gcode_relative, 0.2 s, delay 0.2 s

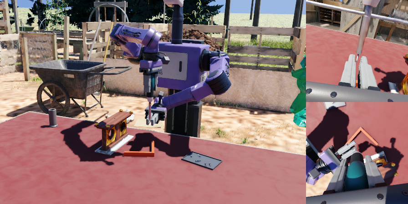R 521 81 296, 0 0 -100, 98 -18 0, 35. L 508 78 141, 97 21 -9, 21 -98 0, 11. Base. Camera 1642 650 593, -86 -43 -27, -45 89 2

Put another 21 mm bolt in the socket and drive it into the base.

T1 G91 G1 X-10.0 Y-21.5 Z8.4 A0.0 B0.0 C0.0 S24.8
T2 G91 G1 X-4.3 Y8.1 Z4.6 A-1.1 B5.8 C-0.6 S11.1
